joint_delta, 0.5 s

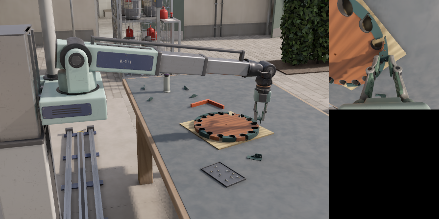R joints -4 81 182 182 1 -83 -64, 857 51 74, -2 1 -100, 92 -39 -3, 20. Torso joints 695. Base. Camera 83 -1375 728, 21 91 -37, 97 -22 -1

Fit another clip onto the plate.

R504482501501499518486497 B500500500
